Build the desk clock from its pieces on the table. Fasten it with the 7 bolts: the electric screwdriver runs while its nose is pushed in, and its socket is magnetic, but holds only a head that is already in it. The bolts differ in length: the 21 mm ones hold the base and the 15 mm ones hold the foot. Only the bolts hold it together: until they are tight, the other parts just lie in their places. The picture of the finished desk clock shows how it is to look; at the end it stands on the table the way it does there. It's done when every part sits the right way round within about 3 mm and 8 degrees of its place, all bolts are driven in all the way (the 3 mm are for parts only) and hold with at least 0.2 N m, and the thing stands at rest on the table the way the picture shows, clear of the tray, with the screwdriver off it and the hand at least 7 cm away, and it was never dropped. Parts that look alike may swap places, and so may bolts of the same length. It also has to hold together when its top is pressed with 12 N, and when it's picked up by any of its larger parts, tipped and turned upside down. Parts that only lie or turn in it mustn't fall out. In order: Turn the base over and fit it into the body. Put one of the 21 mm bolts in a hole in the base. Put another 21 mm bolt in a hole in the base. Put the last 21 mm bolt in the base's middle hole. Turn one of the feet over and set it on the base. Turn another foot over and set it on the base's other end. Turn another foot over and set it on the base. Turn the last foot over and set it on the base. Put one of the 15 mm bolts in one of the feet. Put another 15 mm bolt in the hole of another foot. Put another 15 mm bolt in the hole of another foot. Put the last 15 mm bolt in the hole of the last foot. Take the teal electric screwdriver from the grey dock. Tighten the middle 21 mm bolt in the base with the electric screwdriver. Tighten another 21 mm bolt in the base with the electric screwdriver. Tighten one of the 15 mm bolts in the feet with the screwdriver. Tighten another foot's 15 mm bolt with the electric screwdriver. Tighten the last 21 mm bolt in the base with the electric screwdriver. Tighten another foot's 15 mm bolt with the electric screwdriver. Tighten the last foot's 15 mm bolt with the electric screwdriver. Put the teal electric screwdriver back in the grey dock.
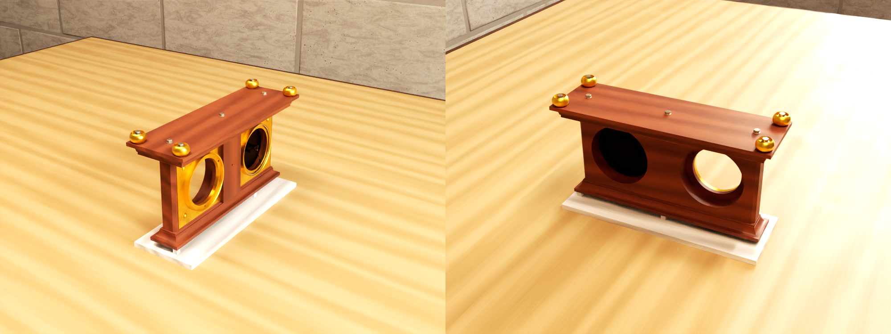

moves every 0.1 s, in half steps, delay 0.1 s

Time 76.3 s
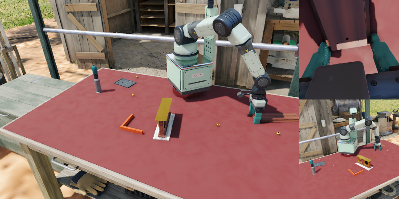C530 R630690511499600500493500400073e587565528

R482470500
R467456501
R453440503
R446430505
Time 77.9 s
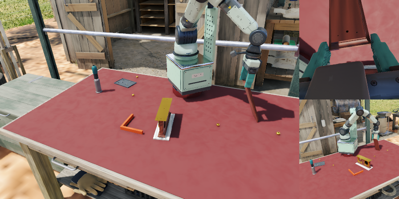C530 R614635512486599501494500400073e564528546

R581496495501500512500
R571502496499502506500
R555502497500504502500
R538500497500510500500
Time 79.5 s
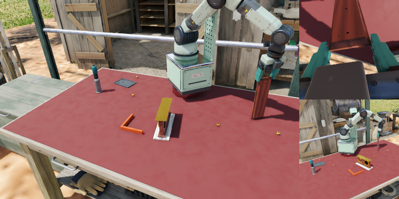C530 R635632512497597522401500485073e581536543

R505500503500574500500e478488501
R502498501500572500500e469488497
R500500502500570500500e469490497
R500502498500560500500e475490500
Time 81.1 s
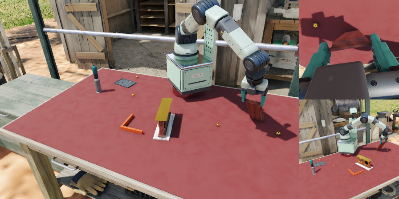C530 R611648481519595524422500563073e562549528

R462572453512500489500
R463578457512500491500
R469582462512500491500
R474582467510500491500
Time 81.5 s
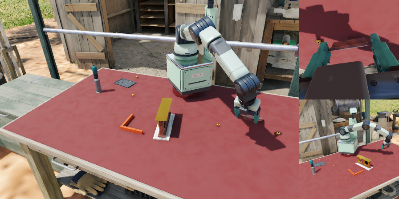C530 R603663471526591533422500562073e557569519

R480584474510500491500
R487580480510500491500
R493568487506500492500
R494558493505500495500
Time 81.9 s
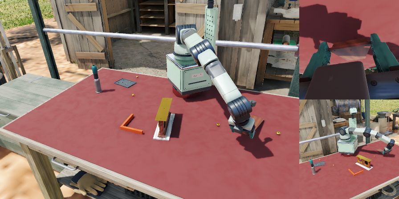C530 R599680466532586540422500562073e558594515

R499538496
R500526498
R500516498
R500510498
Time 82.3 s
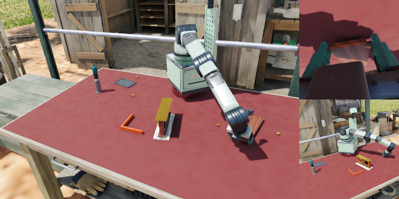C530 R598687466533585541422500562073e561609516

hold
hold
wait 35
R500500500500500500517
hold
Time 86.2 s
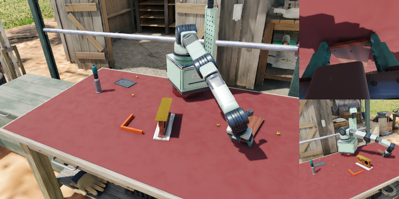C530 R598688466533585541422500562073e562611517

hold
hold
hold
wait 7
R502500501
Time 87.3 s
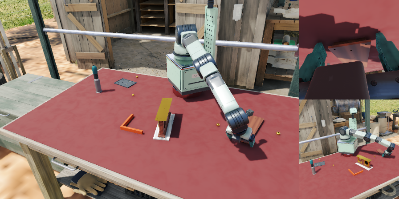C530 R598688466533585541422500562090e562611517

R510500508495500505500
R516498517490500509500
R525496527483500514500
R531498538477502518500
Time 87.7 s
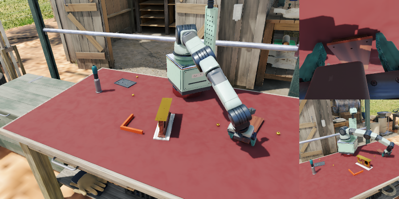C530 R600688468529588537422500562090e560602515

R538498547472500521500
R541500554469500526500
R544504557469500526503
R542506556471500523500
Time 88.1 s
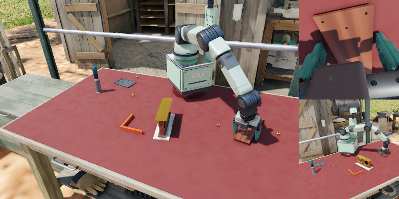C530 R609688478514597518422500563090e566578517

R534508548474500520500
R524506533481500515497
R513504520490500509500
R506500509
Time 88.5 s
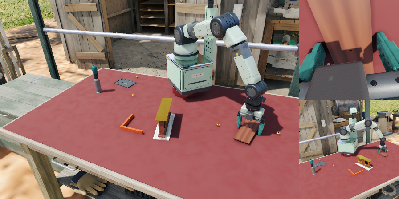C530 R615689487501600501422500563090e584566525

hold
hold
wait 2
R500502500500500500503
hold
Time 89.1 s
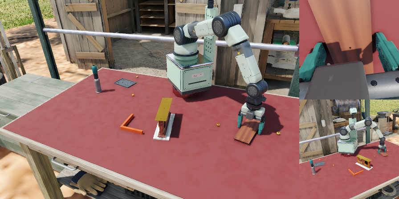C530 R616689487500600500422500563090e586566527

R500500500
R500500500500500500497
hold
R500500500
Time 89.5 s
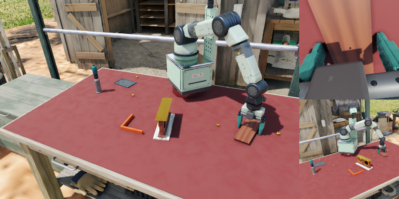C530 R616690487500600500422500563090e586566527

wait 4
R500500500500500500503
hold
hold
hold
R500500500500500500497
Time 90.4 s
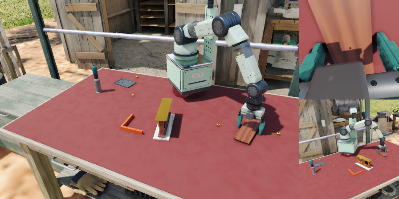C530 R616690487500600500422500563093e586566527

R500500500500500500460
R500500500500500500460
R500500500500500500460
R500500500500500500490
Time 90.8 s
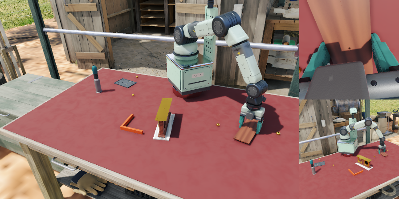C530 R616690487500600500422500563073e586566527

R500500500500500500490
R500500500500500500490
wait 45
R500498500
R500492500
R498484500
R496476499500498500500
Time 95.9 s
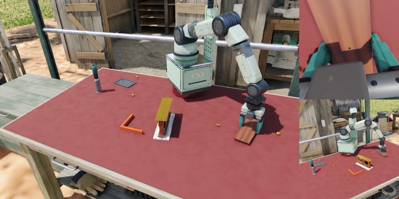C530 R616689487500600500422500563073e586565527

R483468496500496500500
R465462492500494500500
R442458491500492500500
R420456490500488500500
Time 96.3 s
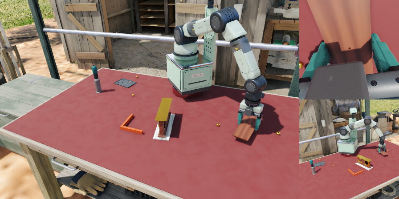C530 R612683487500600500421500561073e582560528

R405454489500486500500
R397452491500484500500
R397452497500484502500
R396454504500484502500e417454515
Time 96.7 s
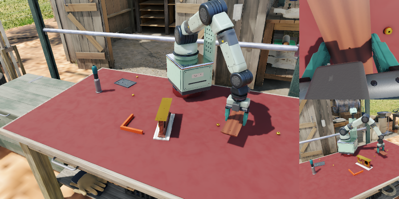C530 R593673485501600500415501552073e568550528

R400456511500484500500
R399456515500484500500
R400454519500484500500
R405456522502484500500
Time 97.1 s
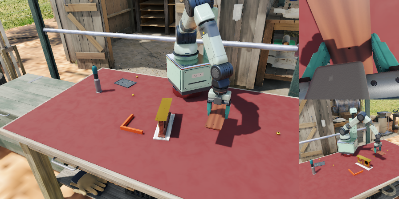C530 R571664487500600499409500542073e551540533

R404454527502484500500
R411456531500484500500
R419458531500484502500
R427462529500486502500
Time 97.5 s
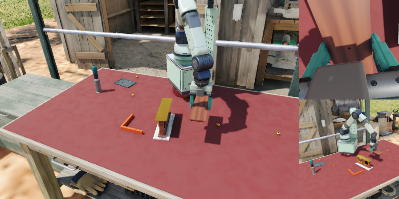C530 R551654492501600500405501530073e537532541

R446472525500490500500
R461480519500494500500
R480488511502496500500
hold
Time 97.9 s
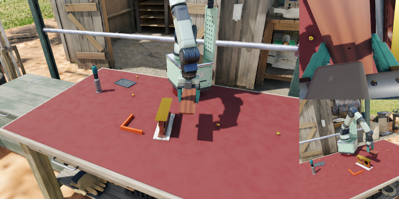C530 R539648498500600500403500523073e530527549

R498498500
hold
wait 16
R496502499
R486504501
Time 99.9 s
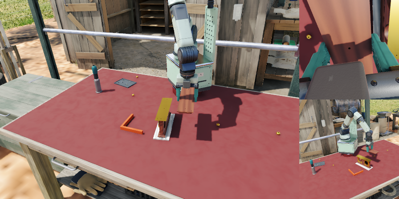C530 R538647498500600500402500522073e529526550

R470508505
R453512509
R435518513
R422522518498500500500
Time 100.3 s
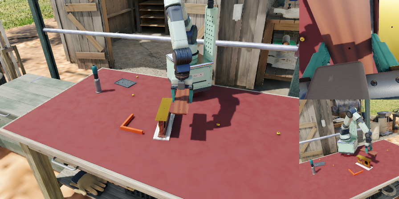C530 R530650499501600500402500522073e526527550

R419524521
R427524523
R441524522
R459520518500500502500
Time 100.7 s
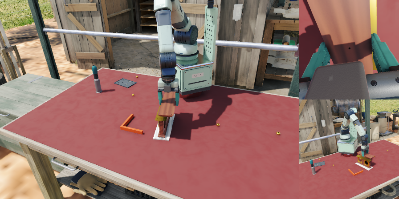C530 R515655504501600500402501522073e517530552

R476514510
R491508504
R496506501
R500504500
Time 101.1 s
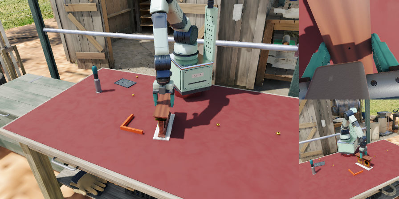C530 R510658506500600500402500522073e513532552

R500504500
hold
hold
R500500498
hold
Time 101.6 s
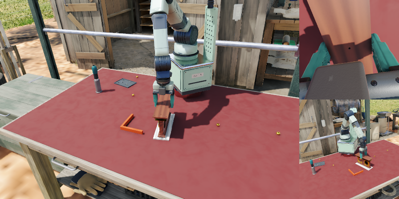C530 R510659506500600500402500522073e513532551

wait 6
R500500500
R500504500
R500508500
hold
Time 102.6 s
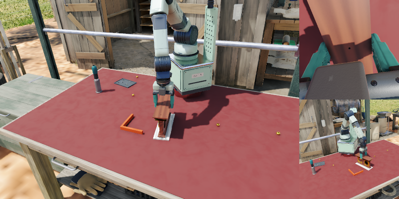C530 R510659506500600500402500522073e513532551

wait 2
R502500500
R502502500
R502504500
R502506500
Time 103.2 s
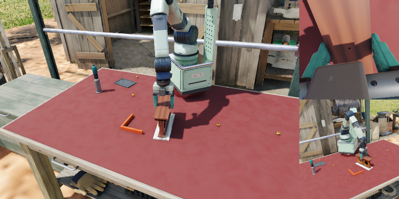C530 R510660505499600500402499522073e513533550

R502508500
R500506500
R500504500
hold
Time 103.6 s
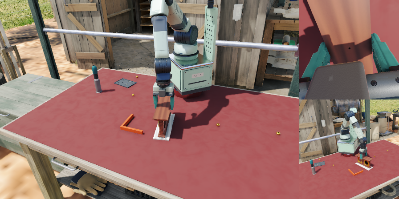C530 R510661506500600500402500522073e513534550

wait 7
R502502500498500500515
hold
hold
hold
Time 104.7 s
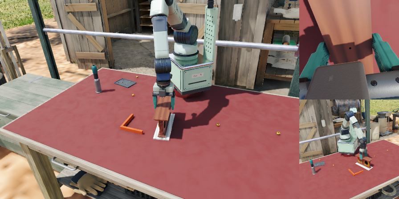C530 R510661505500600500402500522085e513534550

hold
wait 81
R500498500
R500492500
R498484500
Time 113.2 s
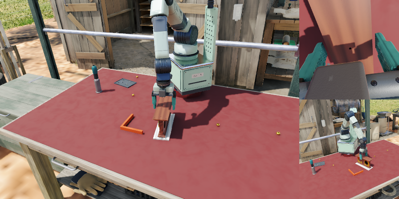C530 R510661505500600499402500522088e513534550

R496468501
R495454503502500500503
R483450506500504498500
R464454513500510498495
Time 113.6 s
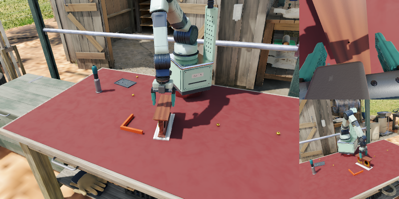C530 R509655506500600500402500522088e514530554

R440464526500518498500
R422478537500522498493
R408492546500526498500
R404498553499528496496
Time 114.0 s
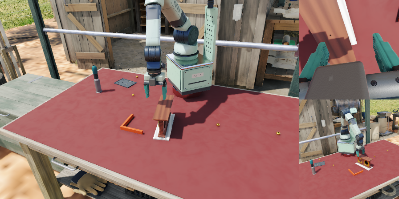C530 R498647511501600499406501533080e509526562

R405500561499530496500
R409500567500530498496
R412500572500530498500
R415500577498530499497
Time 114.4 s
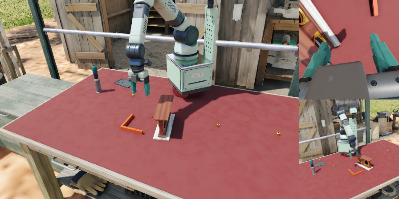C530 R478647523503600498415504552072e501527572

R421500582498522499500
R425500585500514498496
R430502588499500496500
R437502591499484496496e465512570
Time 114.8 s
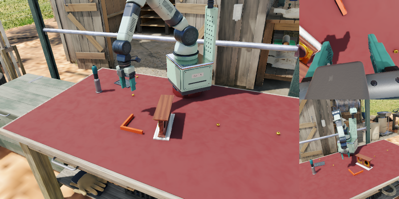C530 R461647541504600496425506566065e494527583

R441502600500466498500
R447500599500452498497
R454500601501448498500
R457500607501446496496
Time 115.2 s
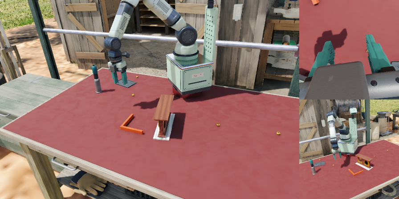C530 R449647561507600497413508548058e488529598

R464500611501444496500
R469500612501444498496
R475500613501444498500
R483500613501446498497
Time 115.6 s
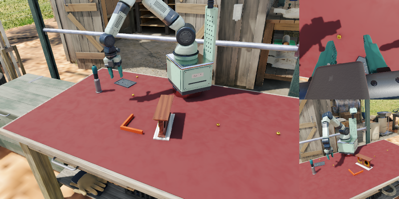C530 R441647584511599501401510510050e485532613

R491500611501446498500
R495500612503446497496
R501502609503446497500
R505504610504446499500e521504563
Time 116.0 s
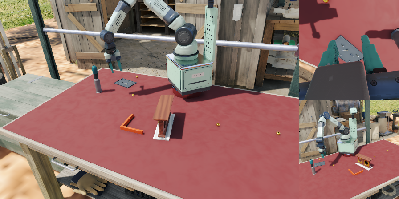C530 R439647607511599506405513471043e487533627

R512518602502450500500
R515536591502456500495
R517556582504460499500
R517574572504464499500
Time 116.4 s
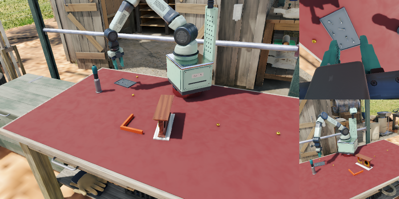C530 R441651629509599512422514439038e490535640

R517586566502468500500
R521592563502470500497
R521588555502472500500
R519582547502476501500
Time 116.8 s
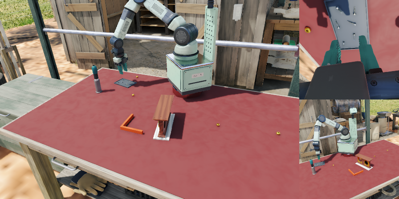C530 R444668643506599515439516422035e487544647

R512562534502482501500
R509546522500488500500
R503528514500494500500
R501514506
